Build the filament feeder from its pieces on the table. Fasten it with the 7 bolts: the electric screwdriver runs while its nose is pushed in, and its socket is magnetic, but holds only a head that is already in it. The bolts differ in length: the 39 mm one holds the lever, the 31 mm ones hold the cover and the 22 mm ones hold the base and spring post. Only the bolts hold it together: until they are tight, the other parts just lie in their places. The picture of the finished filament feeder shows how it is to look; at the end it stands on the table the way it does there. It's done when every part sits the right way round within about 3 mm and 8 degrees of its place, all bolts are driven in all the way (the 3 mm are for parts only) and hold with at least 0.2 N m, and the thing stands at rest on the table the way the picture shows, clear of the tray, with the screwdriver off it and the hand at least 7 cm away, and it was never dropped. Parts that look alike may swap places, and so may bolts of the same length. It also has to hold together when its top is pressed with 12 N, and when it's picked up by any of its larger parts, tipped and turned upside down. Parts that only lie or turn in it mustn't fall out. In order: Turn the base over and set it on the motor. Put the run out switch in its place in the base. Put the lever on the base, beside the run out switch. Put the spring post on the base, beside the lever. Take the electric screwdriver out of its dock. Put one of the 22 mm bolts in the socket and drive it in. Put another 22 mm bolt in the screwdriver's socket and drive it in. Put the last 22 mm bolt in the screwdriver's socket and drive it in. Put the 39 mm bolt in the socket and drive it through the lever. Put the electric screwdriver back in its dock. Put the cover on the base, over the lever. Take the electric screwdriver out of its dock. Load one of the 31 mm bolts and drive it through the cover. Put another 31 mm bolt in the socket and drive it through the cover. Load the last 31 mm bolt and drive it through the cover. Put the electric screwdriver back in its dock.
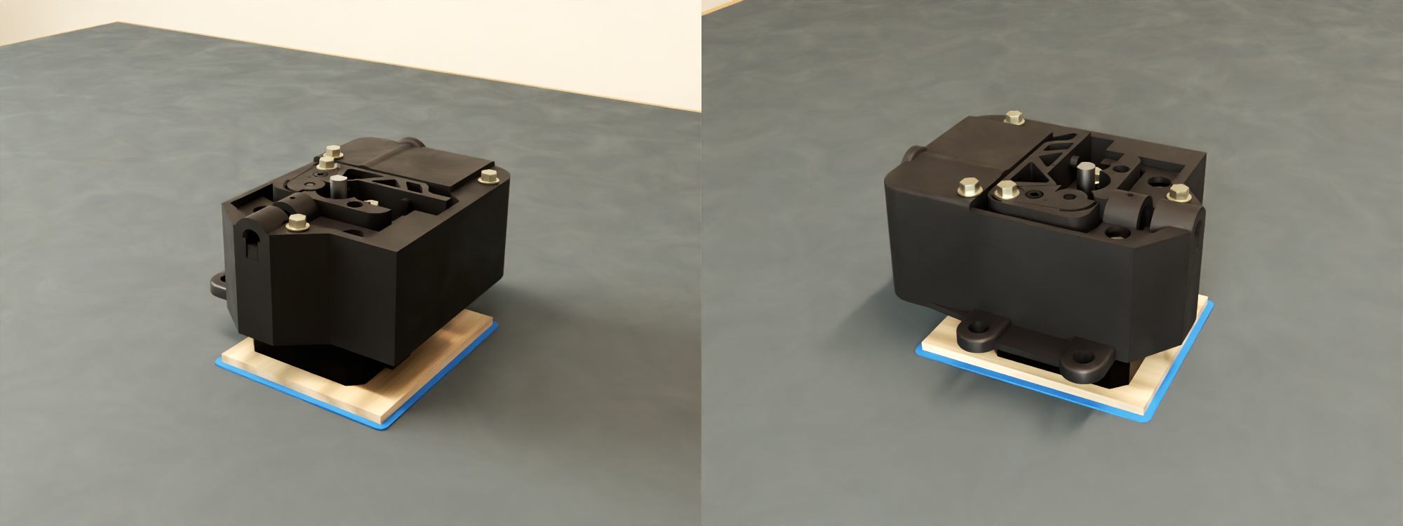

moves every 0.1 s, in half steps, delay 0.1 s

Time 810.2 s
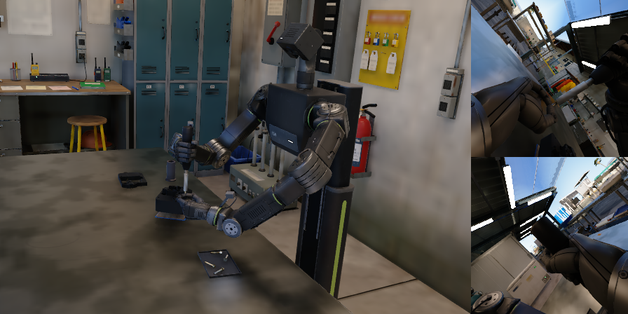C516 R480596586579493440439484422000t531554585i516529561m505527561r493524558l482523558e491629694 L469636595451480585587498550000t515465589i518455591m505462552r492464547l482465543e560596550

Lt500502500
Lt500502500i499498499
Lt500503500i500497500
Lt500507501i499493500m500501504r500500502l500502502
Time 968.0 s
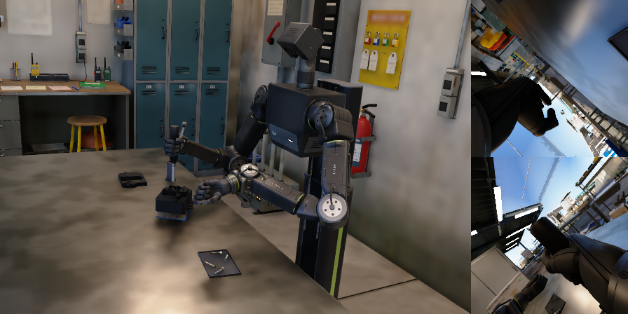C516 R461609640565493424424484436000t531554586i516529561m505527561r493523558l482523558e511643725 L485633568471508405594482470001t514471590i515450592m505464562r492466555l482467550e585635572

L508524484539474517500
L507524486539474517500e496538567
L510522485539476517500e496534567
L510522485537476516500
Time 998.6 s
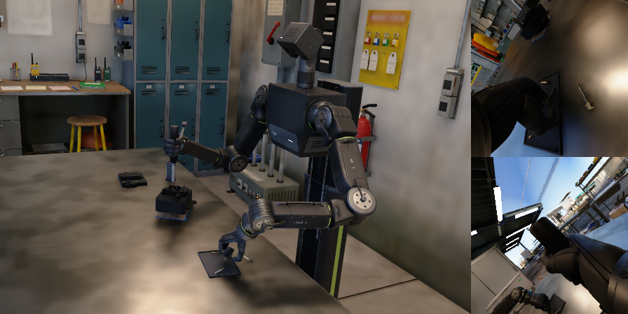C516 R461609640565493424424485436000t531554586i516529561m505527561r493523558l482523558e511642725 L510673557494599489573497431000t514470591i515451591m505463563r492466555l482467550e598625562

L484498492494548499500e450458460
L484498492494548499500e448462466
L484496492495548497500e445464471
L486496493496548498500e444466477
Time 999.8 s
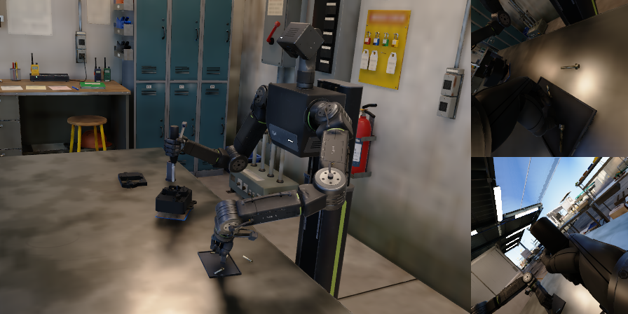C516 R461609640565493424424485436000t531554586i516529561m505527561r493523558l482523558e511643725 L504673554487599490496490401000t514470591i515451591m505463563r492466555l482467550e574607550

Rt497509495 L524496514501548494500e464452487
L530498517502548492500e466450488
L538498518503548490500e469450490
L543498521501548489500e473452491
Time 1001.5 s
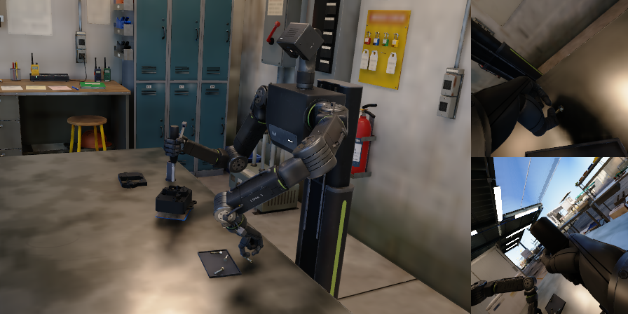C516 R461609640565493424424484436000t531554586i516529561m505527561r493523558l482523558e511643725 L524672565500600500419500442000t514470591i515451591m505463563r492466555l482467550e561584546

hold
hold
hold
hold
hold
Rl499511480
hold
hold
hold
hold
Rr498513483
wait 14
Rm501511484
hold
hold
hold
Rm500511485
hold
hold
Rm499511485
hold
hold
Rr499513484
hold
hold
hold
hold
hold
L499502502
Rm500511485 L496504503500502500500
Rt497509494 L493508501e481498506
L495510502
L497512501e481496506
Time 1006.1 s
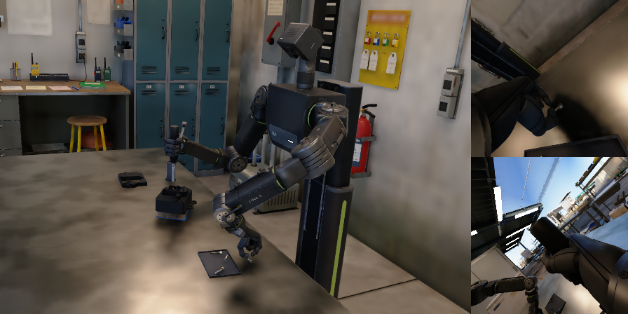C516 R461609640565493424424485436000t531554586i516529561m505527561r493524558l482523558e511643725 L524673565500600500418500442000t514470591i515451591m505463563r492466555l482467550e560585547

Re501494498 L502512501
L502512501
L504512502
L503510504
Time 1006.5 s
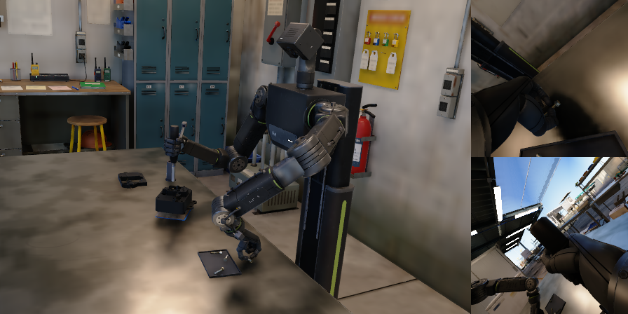C516 R461609640565493424424484436000t530554586i516529561m505527561r493524558l482523558e511643725 L523676565500600500418500442000t514470591i515451591m505463563r492466555l482467550e557584548

Rl498511479 L501508503
L500506500499500502500
L502498501500500500500
hold
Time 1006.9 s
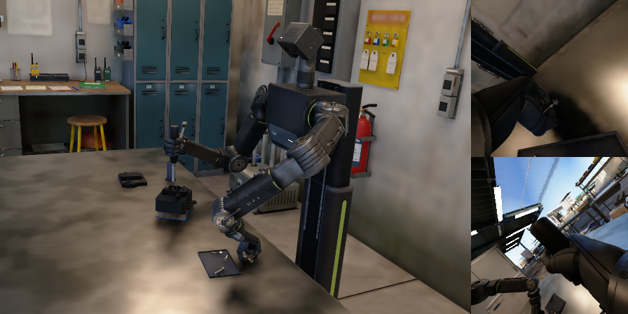C516 R461609640565493424424484436000t530554586i516529561m505527561r493523558l482523558e511643724 L523677565500600500418500442000t515470590i515451591m505463563r492466555l482467550e557585548

L502498501500500500500i500499501
Rl499512479 Lt500501500
hold
hold
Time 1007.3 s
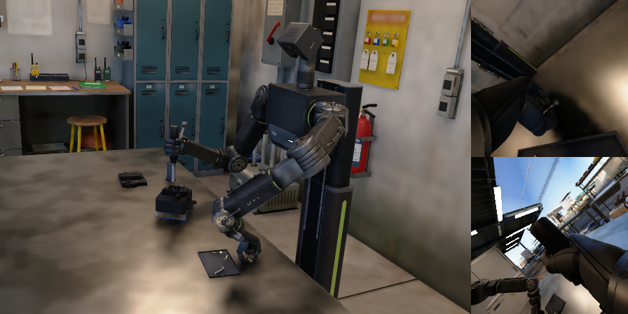C516 R461609640565493424424484436000t530554586i516529561m505527561r493523558l482523558e511643724 L523677565500600500418500442001t514470590i515451591m505463563r492466555l482467550e557585548

Rt498509495
Rr498513483 Li499499501
hold
Lt500498500i500501501
Lt500496499i500503499m500500499
Rl499512479 Lt501492496i501507496m500500497r500500498l500500498
Lt502488493i503511493l501500498
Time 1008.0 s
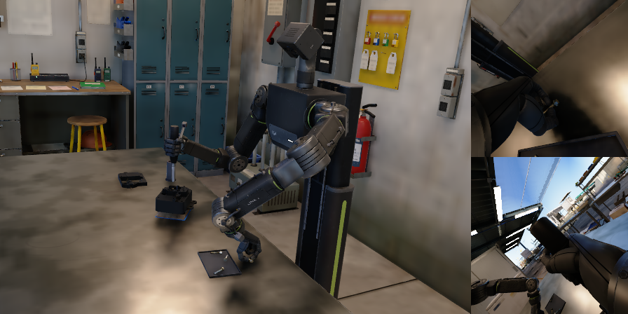C516 R461609640565493424424484436000t531553587i516529561m505527561r493523558l482523558e511643724 L523676565500600500418500442000t514470590i515451592m505463563r492466555l482467550e557585548

Lt502486491i503514491m500500497r500500497
Lt502487493i503513492m500500497l501500498
Lr500500498
Lt502487493m500500497r500500498l500500498
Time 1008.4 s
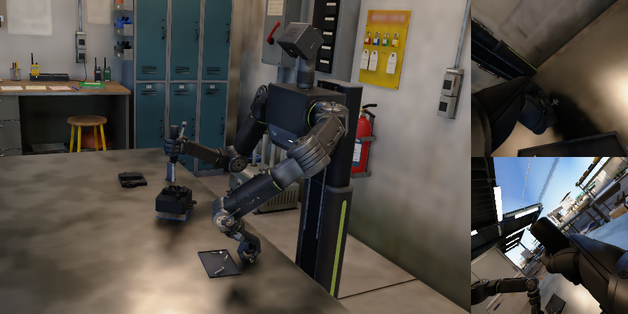C516 R461609640565493424424484436000t531553587i516529561m505527561r493523558l482523558e511643724 L523677565500600500418500442000t515466588i516455590m505463558r492466552l483467548e557585548

Li503513492r500500498l500500498
Lm500500497r500500498
Lt502487492r500500498l500500498
Rt498510493 Lm500499498
Lr499499498l500499498
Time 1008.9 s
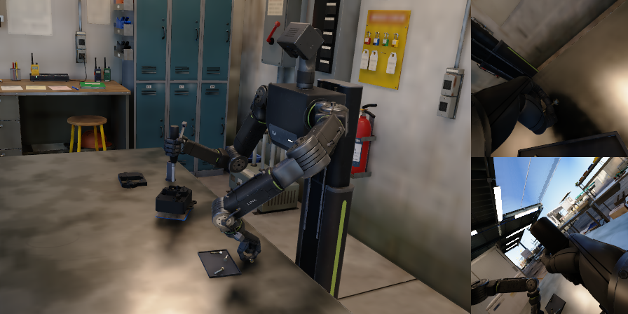C516 R461609640565493424424484436000t531554587i516529561m505527561r493523558l482523558e511643724 L523676565500600500418500442000t515466589i516455591m505463554r492467549l482467545e557585548

Lm500499499e519526498
hold
Lr500499499l500499499
hold
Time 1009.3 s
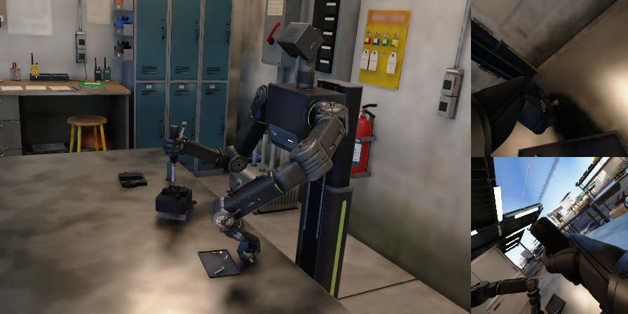C516 R461609640565493424424484436000t531554586i516529561m505527561r493523558l482523558e511643724 L523676565500600500418500442000t515466589i516455591m505462553r491466548l482466543e559587548

Rt497509494 Lr500499500
Lr500498500
hold
Li503513491
Ri501509481
hold
Rr499513484
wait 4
Rm500511486
hold
hold
hold
Rt498509495 Lt502487493
hold
hold
hold
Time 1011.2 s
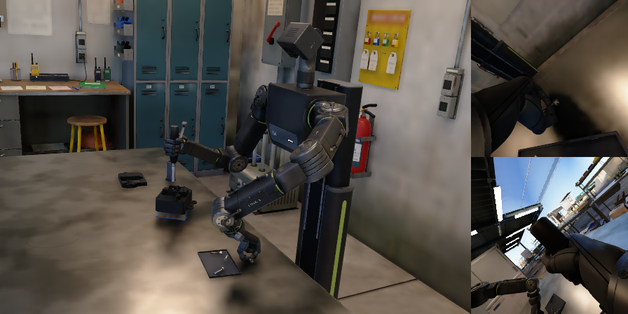C516 R461609640565493424424484436000t531554586i516529561m505527561r493524558l482523558e511643724 L523676565500600500418500442000t515466589i516455591m505462553r492463547l482465542e560588548

hold
hold
Rm500511485
hold
hold
hold
hold
Rr498513483
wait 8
Rt497510493
hold
hold
hold
L502494501t503487493
L502480501e499484497
Rm499511485l499511480 L496466498496502503500
Rt498509494 L488456492491506509500t502490494i503511492e494454495
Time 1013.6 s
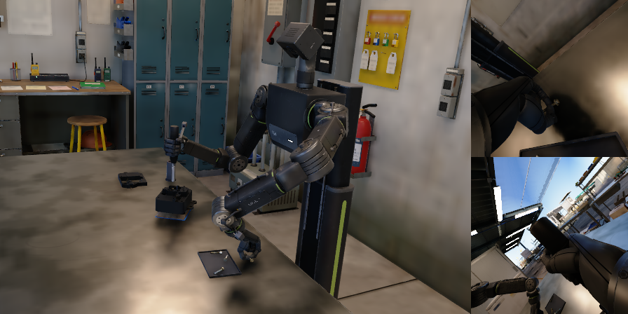C516 R461609640565493424424484436000t531554586i516529561m505527561r493523558l482523558e511643724 L523676565500600500418500442000t515466589i516455591m505462553r492463547l482465542e560587547

L480456486484510515500t502493497i502509495m500500501r500501501l500500501
Rt498509495 L470462479475516519500t501494497i501507495l500500502
Rm500511485 L463470475471518524500i502508495m500501502r500501502e489460499
Re498500499 L458474473468520525500t501493496
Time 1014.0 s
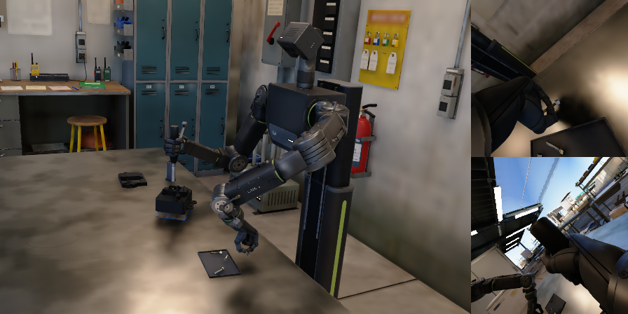C516 R461609640565493424424484436000t531554586i516529561m504527561r493523558l482523558e511642724 L520669562493599492416490447000t515466590i516454591m505462554r492464548l482465543e560580546

L456476472467520526500t501492496i502509494e489468504
L456472472465522525500t501491495i501511493
Rr499513483 L457476470465522527500t501490495
L455474469465522527500t501489494i502512492
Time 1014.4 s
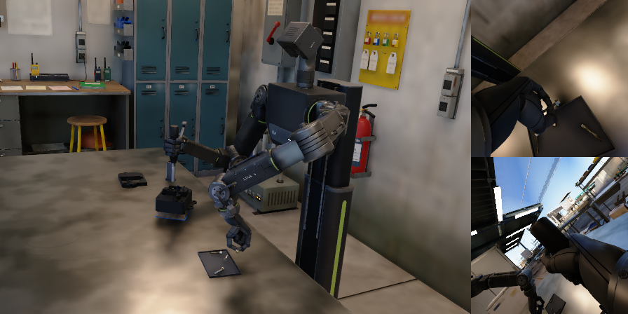C516 R461609640565493424424484436000t531553587i516529561m504527561r493523558l482523558e511642724 L511664556475593474413466463000t515466590i516455591m505463555r492465549l482465544e558574547

L453476468466522528500r500500499
L455476469466522528500t502488493m500499499
L457478470466522528500i503513491l500500499
L456478472465520527500t502487492i503514490
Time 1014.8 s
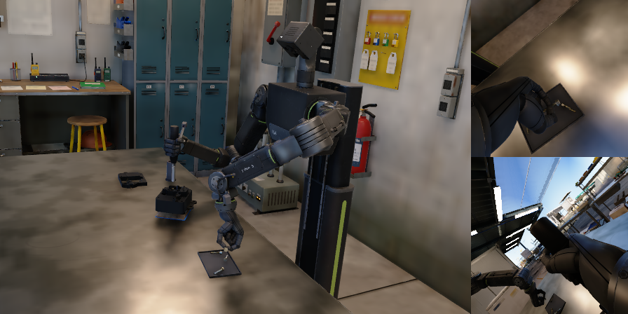C516 R461609640565493424424484436000t531553587i516529561m504527561r493523558l482523558e511642724 L502660550457581461417447483000t515466590i516455591m505463554r492465548l482465544e557571547

Rm500511485 L456478472465520527500m500500499r500499499
L455478469465520527500t502486491i503515489
Rt497510493 L457478466466522528500e503510499
Ri502509481e496504500 L457478466466522528500
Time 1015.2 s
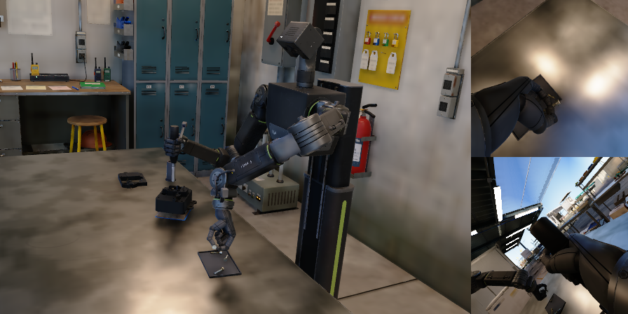C516 R461609640565493424424484436000t531553587i516529561m505527561r493523558l482523558e511642724 L494656544440564452425434504000t515466590i516455591m505462553r492464548l481465543e556569547

L458478464466522528500e508522497
Re498496499 L457478466465522527500m500500499e509530495
L458480467465522527500l500500499
L459480469466522528500e511536496
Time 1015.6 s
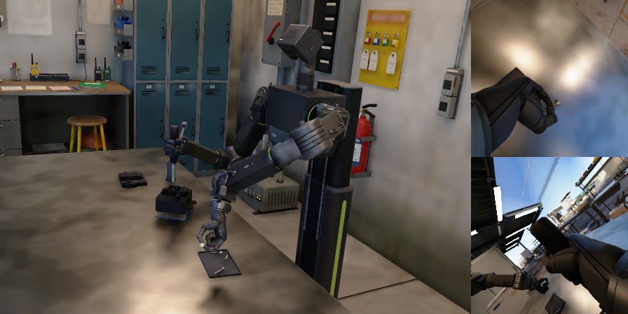C516 R461609640565493424424485436000t531554586i517529561m505527561r493523558l482523558e510644724 L485652538425544450438426527000t515466590i516455591m505462553r492464548l481465543e557572547

L462484473466524528500
L465484481466524528500r500500499
L468484489467526526500e510536498
Ri501509481e500494500 L470486499470528525500e516544499
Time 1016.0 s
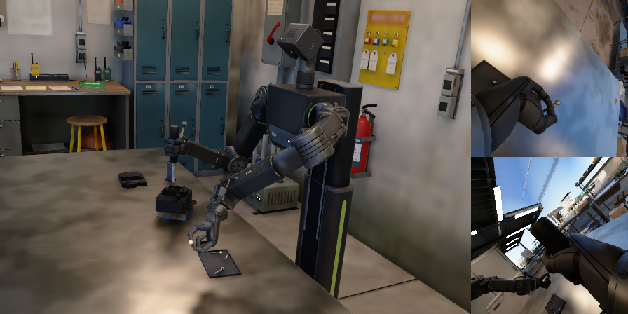C516 R461609640565493424424485436000t531554586i517529561m505527561r493523558l482523558e511643724 L479649534415525454453425546000t515466590i516455591m505462552r492464547l481465543e559577546

Rt498509495 L475488506470530525500
L479490512471532524500
L483494521473534524500
L485494531473536523500e513532502
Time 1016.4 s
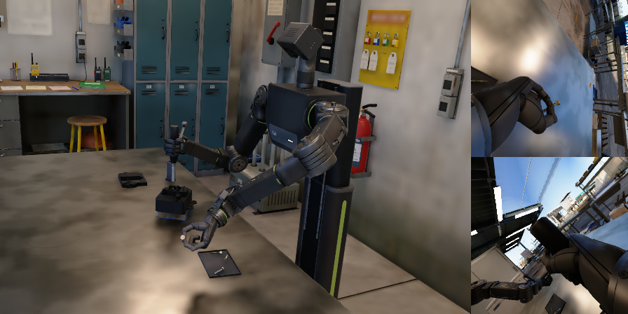C516 R461609640565493424424484436000t531554587i516529561m505527561r493523558l482523558e511643724 L473646535406505466473429565000t515466590i516455591m505462552r492464547l481465542e561583546

L487496540474538521500e518538500
Rr498513484 L493496548475538519500
L497498556478540518500
L500498560479540516500
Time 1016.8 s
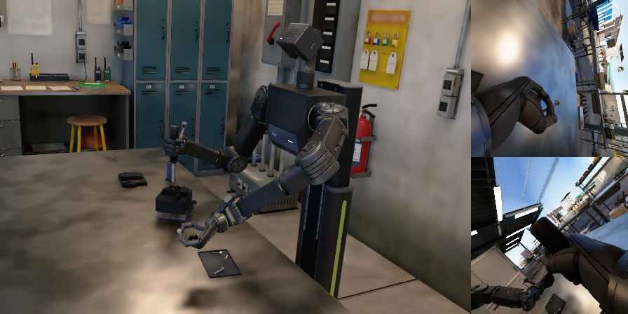C516 R461609640565493424424485436000t531553587i516529561m505527561r493523558l482523558e511643724 L470644542401488490499439579000t515466590i516455591m505462552r492464547l481465542e563588546

L501500563479542516500
L500500564477542515500t503486491
R505494494t497510493 L502502565477542515500e508528506
R512482475502498501500 L500502564479542516500
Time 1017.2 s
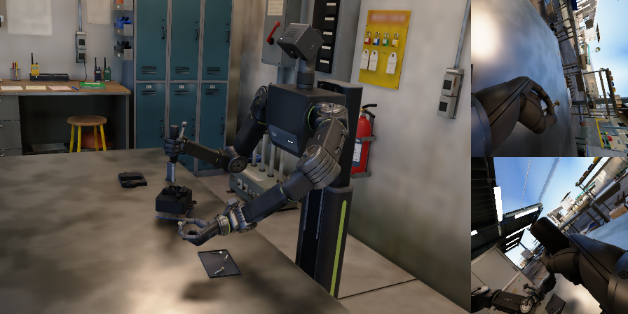C516 R461609640565493424424484436000t531553587i516529561m505527561r493523558l482523558e511643724 L470644554403480516524451584000t515466590i516455591m505462552r492464547l481465542e564592547

R521468448502494501500 L501502563480542515500
R531454422501490503500 L500500564480542515500i503514489
R536446402499490502500 L499498566478542514500
R539442392499490502500 L498496568479542516500e493520510
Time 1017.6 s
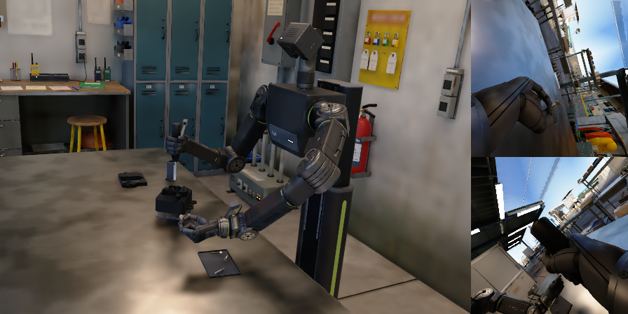C516 R465604631568494427427484433000t531554586i516529561m505527561r493523558l482523558e508642720 L469644565412475541547464580000t515466590i516455591m505462552r492464547l481465542e565595548

R539440388502490501500e454474431 L498496568479540516500
R541438389502488501500e443462439 L499498566479540516500
R542438391502488501500m500511484e431452449 L498498568477540515500
R542438391501488503500e424440454 L495498569478542514500e473510514
